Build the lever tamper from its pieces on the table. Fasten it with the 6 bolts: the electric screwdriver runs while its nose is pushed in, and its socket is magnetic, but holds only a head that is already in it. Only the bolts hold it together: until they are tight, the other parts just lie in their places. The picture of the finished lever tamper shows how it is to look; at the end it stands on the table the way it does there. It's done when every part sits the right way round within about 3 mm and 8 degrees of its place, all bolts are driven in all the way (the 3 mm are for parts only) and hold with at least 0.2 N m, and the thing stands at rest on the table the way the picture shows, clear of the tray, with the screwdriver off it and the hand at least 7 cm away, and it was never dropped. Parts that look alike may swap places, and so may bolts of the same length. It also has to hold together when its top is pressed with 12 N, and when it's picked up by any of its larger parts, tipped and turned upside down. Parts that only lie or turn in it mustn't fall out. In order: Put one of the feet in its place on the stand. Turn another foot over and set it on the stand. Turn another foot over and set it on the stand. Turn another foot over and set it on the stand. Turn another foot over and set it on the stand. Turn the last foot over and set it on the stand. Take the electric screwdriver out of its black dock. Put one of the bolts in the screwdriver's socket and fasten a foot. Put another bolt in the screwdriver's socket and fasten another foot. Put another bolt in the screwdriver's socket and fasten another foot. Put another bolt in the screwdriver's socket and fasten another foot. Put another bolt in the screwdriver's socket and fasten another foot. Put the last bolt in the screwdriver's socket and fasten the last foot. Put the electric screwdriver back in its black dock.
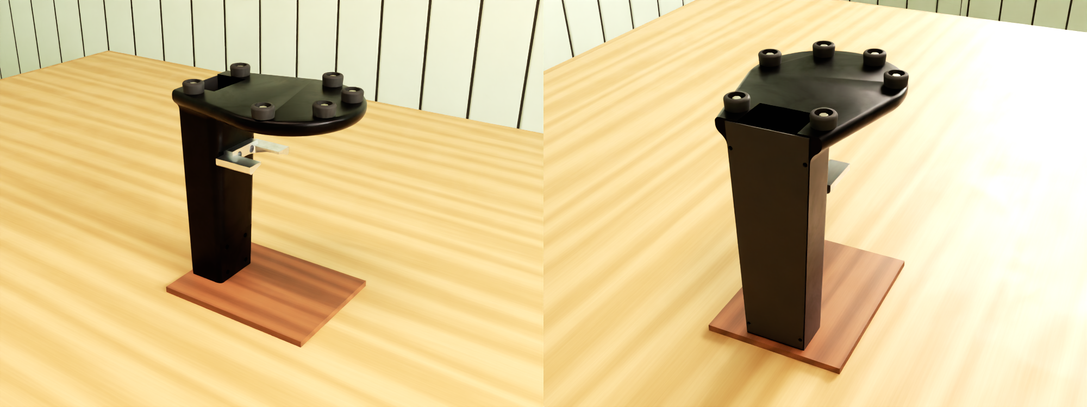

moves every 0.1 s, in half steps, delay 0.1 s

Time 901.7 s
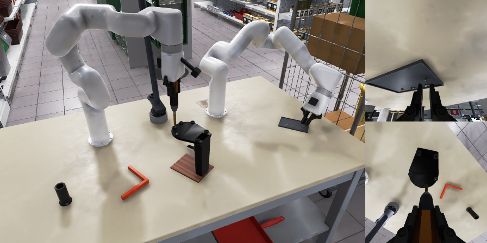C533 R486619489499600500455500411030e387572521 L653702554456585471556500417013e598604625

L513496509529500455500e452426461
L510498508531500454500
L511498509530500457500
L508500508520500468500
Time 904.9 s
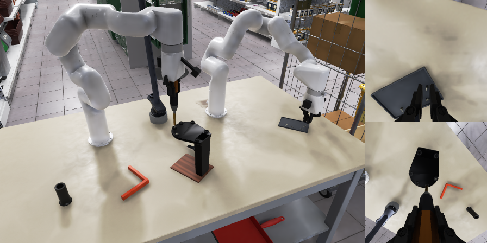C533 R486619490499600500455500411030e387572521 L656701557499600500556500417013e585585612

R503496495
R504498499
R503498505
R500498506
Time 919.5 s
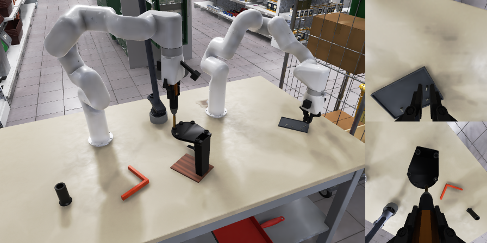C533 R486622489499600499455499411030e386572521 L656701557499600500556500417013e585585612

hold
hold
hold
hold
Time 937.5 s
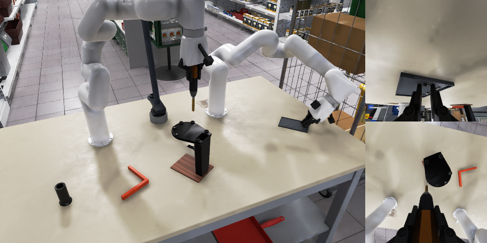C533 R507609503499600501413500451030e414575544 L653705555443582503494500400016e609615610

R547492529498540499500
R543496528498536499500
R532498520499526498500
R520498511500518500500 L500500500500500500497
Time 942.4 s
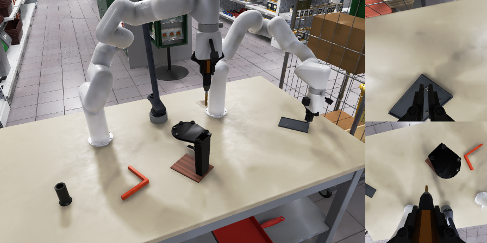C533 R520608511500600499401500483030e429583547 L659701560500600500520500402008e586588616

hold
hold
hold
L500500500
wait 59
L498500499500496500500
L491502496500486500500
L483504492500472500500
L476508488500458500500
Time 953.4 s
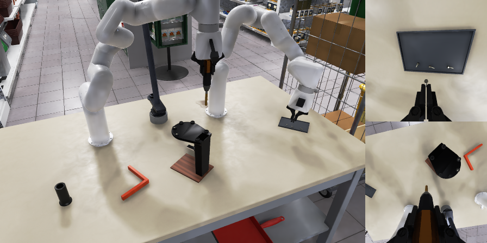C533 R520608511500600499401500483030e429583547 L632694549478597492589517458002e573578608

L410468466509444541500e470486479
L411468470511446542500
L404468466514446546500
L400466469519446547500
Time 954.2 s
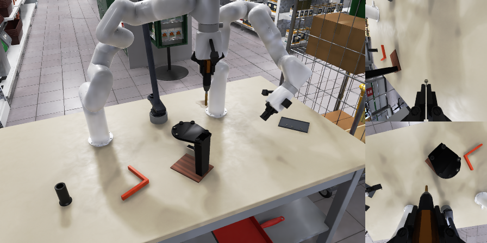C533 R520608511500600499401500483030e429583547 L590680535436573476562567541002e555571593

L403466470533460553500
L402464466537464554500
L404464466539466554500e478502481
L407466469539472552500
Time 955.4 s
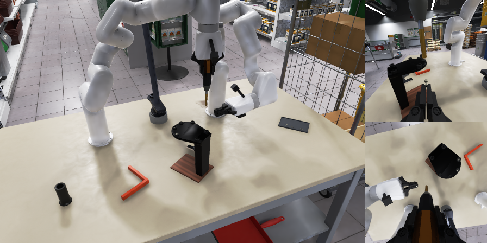C533 R519608511500600499401500483030e429583547 L530659514407509465466507594002e540571581

L472492489504498507500
L484496494
L489498497
L495498497
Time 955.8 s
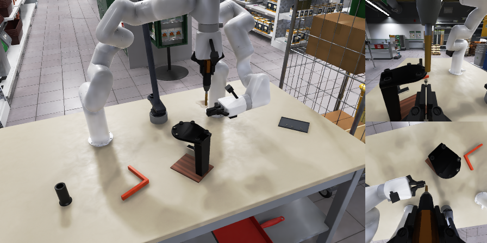C533 R520608511500600499401500483030e429583547 L523657511407505465465500594002e534572579

hold
hold
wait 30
R499500498
R499504496
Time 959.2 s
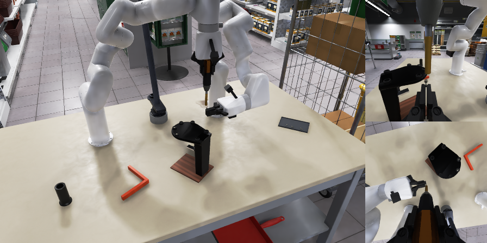C533 R520609511500600499401500483030e429583547 L522656511407505464464500593002e533572579

R501508496
R503510495
R501508498
R500508500
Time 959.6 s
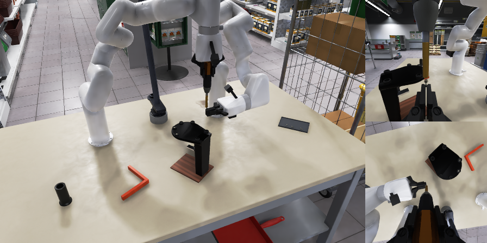C533 R520611510500600499401500483030e429583548 L522656511407505464464500593002e533572579

R500504500
R500502500
R500504500
hold
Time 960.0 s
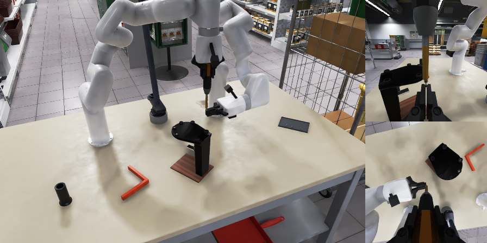C533 R520612510500600499401500483030e428583548 L522657511407505464464500593002e532572579

hold
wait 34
R502502499
hold
R502500501
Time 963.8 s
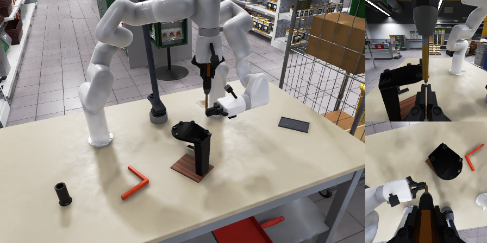C533 R520612510500600499401500483030e429583548 L522657511407505464464500593002e532572579

R504498501
hold
R504500501
R504500501
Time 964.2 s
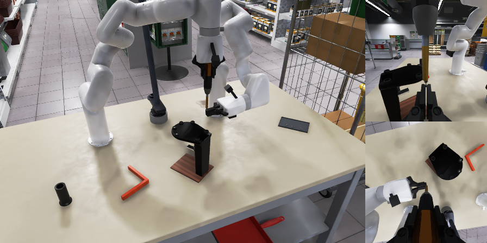C533 R520612510499600499401499483030e430584548 L522656511407505464464500593002e532572579

R504500501
R504500501
R505500503 L498498501
R505500503
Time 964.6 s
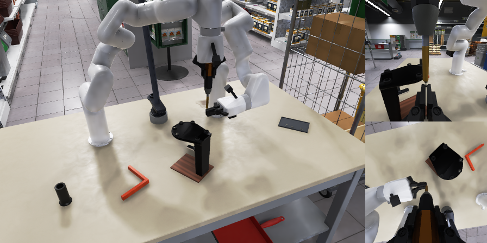C533 R521612510499600500401499483030e431584547 L522656511407505464464500593002e532572579

R504500501
L500498500501500498500
R504500499501500496500 L501498502502500493500
L501498502505500486500
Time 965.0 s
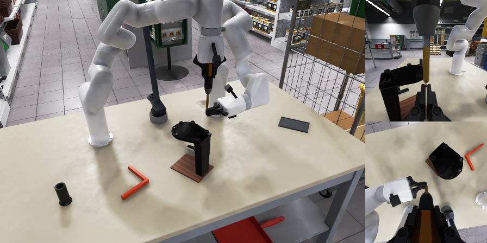C533 R521612510498600499401498483030e431585547 L522656511407506464464500593002e531573579

L501498502506502484500
L501498502505502486500
L501498502504500491500
hold
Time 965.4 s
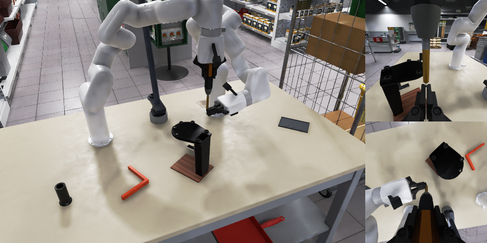C533 R521612510498600500401498483030e431584547 L523656511408517465464500593002e517576579

hold
hold
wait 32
R502498499
R499498498
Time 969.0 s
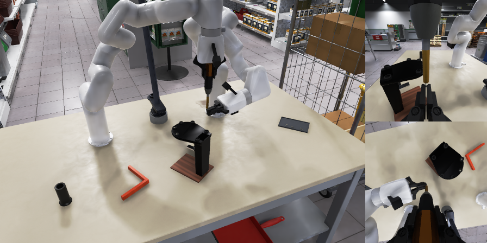C533 R521612510499600500401499483030e431584547 L523656512408519465464500593002e515577579

R498496499
R495496497
R493496498
R493496496
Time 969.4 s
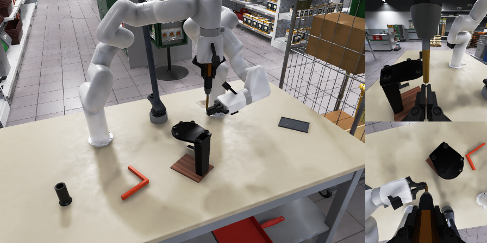C533 R521612510500600500401500483030e429583548 L523656512408519465464500593002e515577579

R493496496
hold
R495496497
hold
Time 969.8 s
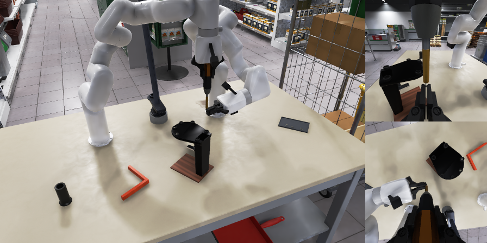C533 R520612510501600501401501483030e427582548 L523656511408518465464500593002e514577579

hold
R498496499
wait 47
R499498498
R502500501 L502502501500500500514
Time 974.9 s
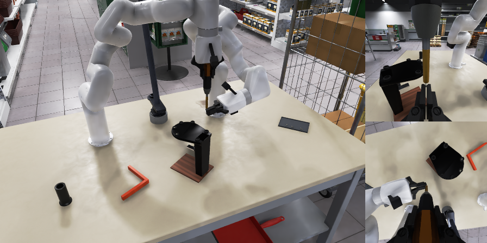C533 R520612510501600501401501483030e427582549 L523656511408518465464500593002e514577579

R502502501 L502502501500500500503
hold
L502502501
R496498501 L507502502
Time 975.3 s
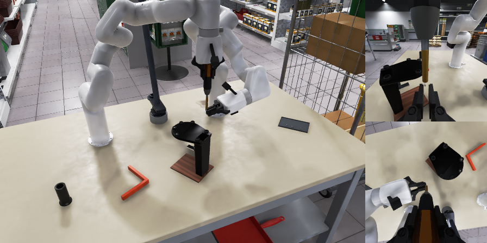C533 R520613510500600500401500483030e428583549 L523656512408519465464500593008e515577579

R489498497500496500500 L516504506497502497500
R483498490500488500500 L525506510494502493504
R472500487500474500500e465478493 L542512518486504485500
R457500485500460500500 L557518528476508473500e520494497
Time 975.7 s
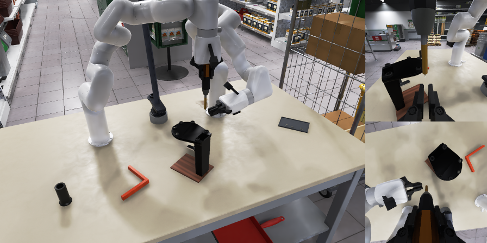C533 R517613509500600499403500476030e424580548 L528657514409521465465505594008e519576577

R449502481500448500500 L573524534464514460500
R446506477501440502500 L587532537455520450500
R444508476501440502500 L589536538454526446500
R440506477500436500500 L593536539453532442500e521494503
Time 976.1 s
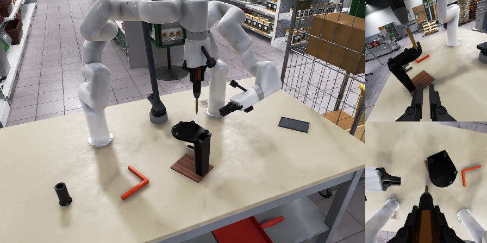C533 R506614504500600499420499440030e409573543 L544664521414539467483540590012e523575576

R444506476502438499500 L591532538456536446500
R454506481502444499500e432494423 L590528536459536447500
R466504489501456502500 L589530538461540448500
R475498490500470500500 L591534539463546448500
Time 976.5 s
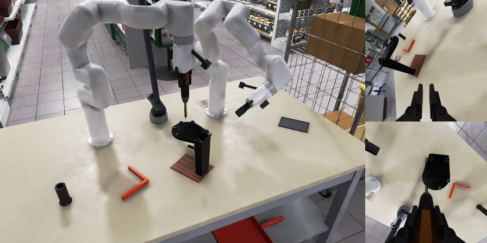C533 R496616499500600500450500413030e395571529 L562670528424558471520564574012e527574577

R486498493500484500500 L591534539465550447500
L595532545467554447500e520494511
R499498504501498502500 L596532547472558450500
L592534541474558451500
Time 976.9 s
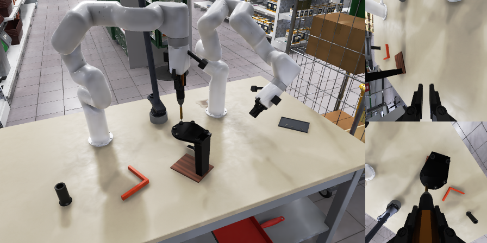C533 R492616498500600500464500407030e391571524 L582677538440577477567564539012e533572579

L591534539479560452500
L584530542484560457500
L587528539486564456500
L589532538490566457500e533496524
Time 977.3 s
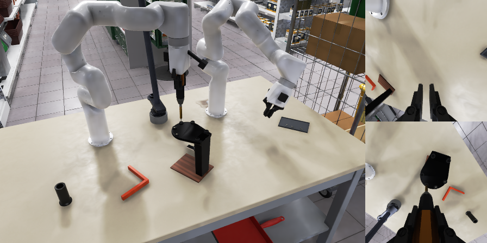C533 R492616498500600500464500407030e391571524 L601684547460590485592539493012e539571582

L593534539495568458500
L596536542497570459500
L589536536500566463500
L574540530504556470500
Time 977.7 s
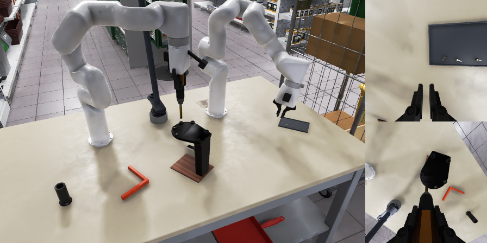C533 R492616498500600500464500407030e391571524 L621691556483598494583511445012e550570589

L554538514504542478500
L533532508502526485500
L513524501502512491500
L501518502501504496500
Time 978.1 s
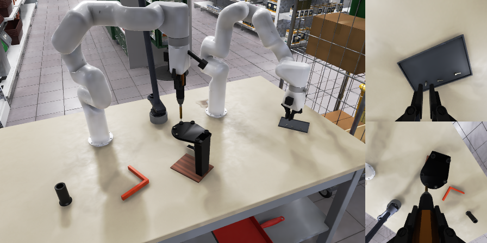C533 R492616498500600500464500407030e391571524 L634698560498600499562501422012e563573600

L498512501
hold
hold
hold
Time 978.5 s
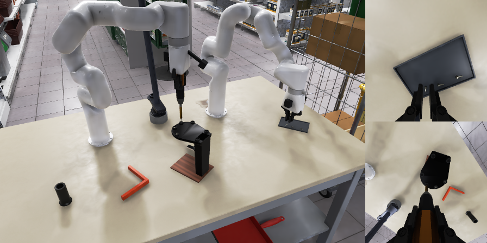C533 R492616498500600500464500407030e391571525 L634701561499600500561500420012e565574602

hold
hold
hold
hold
hold
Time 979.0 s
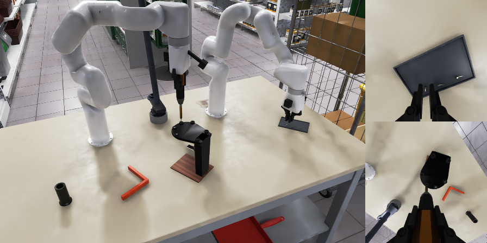C533 R492616498500600500464500407030e391571525 L634701561500600500561500421012e565574602

hold
hold
hold
hold
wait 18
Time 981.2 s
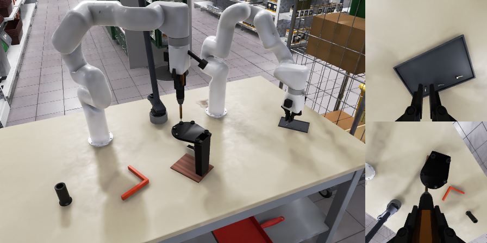C533 R492616498500600500464500407030e391571525 L634701561500600500561500421012e565574602

hold
hold
hold
hold
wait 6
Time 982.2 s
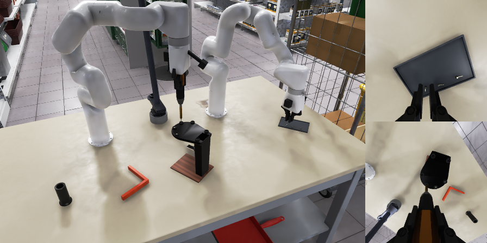C533 R492616498500600500464500407030e391571525 L634701561500600500561500421012e565574602

hold
hold
hold
hold
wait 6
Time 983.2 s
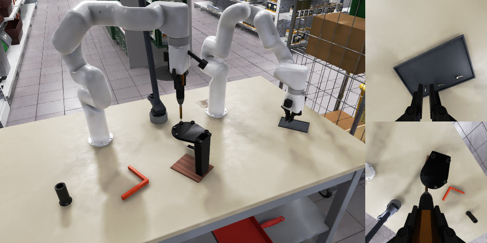C533 R492616498500600500464500407030e391571525 L634701561500600500561500421012e565574602

hold
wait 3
R500500500 L500506500e503500495
R500504500 L501512502500504500500
R500506500 L499516502
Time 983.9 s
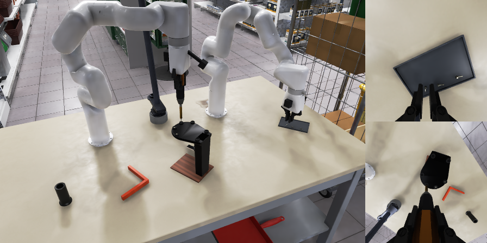C533 R492616498500600500464500407030e391571524 L634702561500600500561500421012e565574601

R502508499 L500518500500502500500
R502508499 L498520499
R500506500 L501514502
R500504500 L499508498
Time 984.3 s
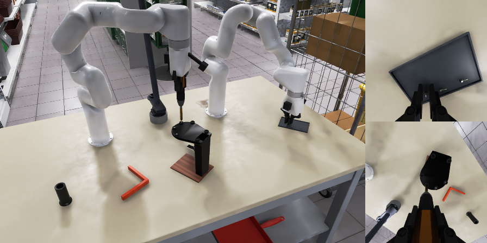C533 R493618498500600500464500407030e391571524 L634705561499600500559500419012e569575603

L502504499
R500500500 L502502501
R502498499
hold
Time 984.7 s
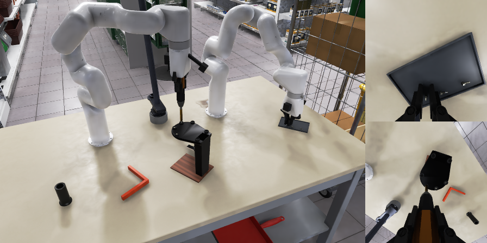C533 R493619498500600500464500407030e391571524 L634707561500600500559500419012e570576603

hold
hold
L500500500500500500494
hold
hold
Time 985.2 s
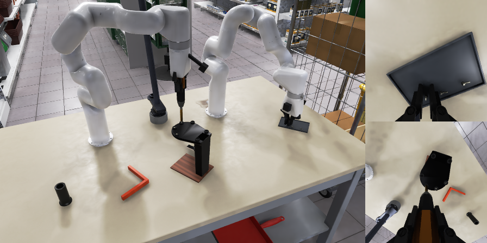C533 R493619498500600500464500407030e391571524 L634707561499600500559500419012e570576603

hold
hold
hold
L500500500500500500497
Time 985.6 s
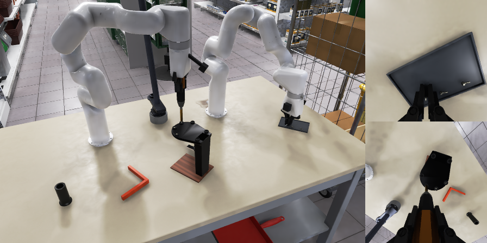C533 R493619498500600500464500407030e391571524 L634707561499600500559500419007e571576603

hold
hold
hold
hold
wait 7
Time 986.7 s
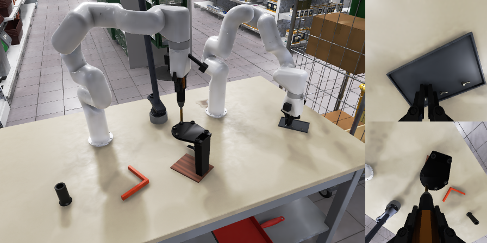C533 R493619498500600500464500407030e391571524 L634707561499600500559500419006e571576603

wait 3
L500498500
L500494500
L501490502
L504488507
L510490514
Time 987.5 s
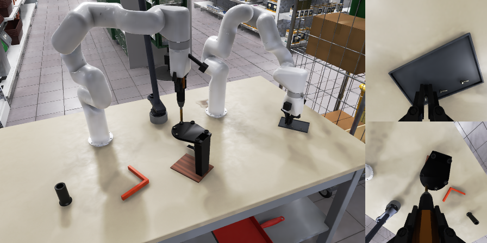C533 R493619498500600500464500407030e391571524 L634705562499600500559500419006e569575603

L518496520
L518504522
L510510516
L503508505
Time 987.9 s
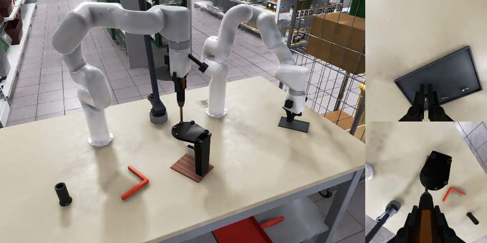C533 R493619498500600500464500407030e391571524 L637705565499600500559500419006e570575605

L502508501
hold
L500504500
L500500500500502500506
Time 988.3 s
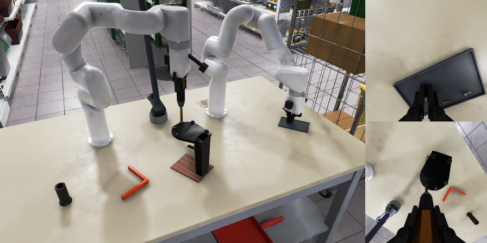C533 R493619498500600500464500407030e391571524 L638707566499600500559500419006e571576606

hold
hold
hold
hold
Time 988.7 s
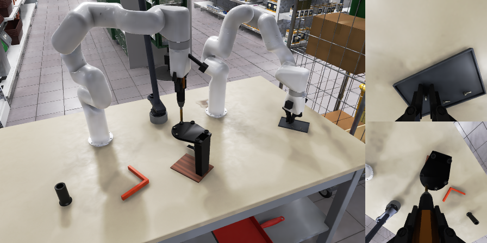C533 R493619498500600500464500407030e391571524 L638707566499600500558500419013e572576606

hold
L500498500
L500494500
L500488500
L500478500
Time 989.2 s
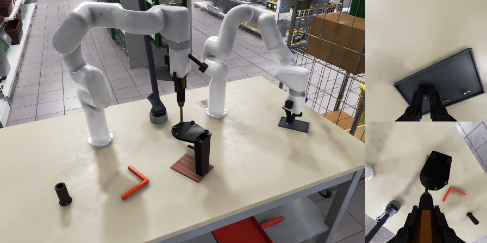C533 R493619498500600500464500407030e391571524 L638706566499600500558500419013e571576606

L501476502500498500497
L502480501
L501488502500500500500
hold
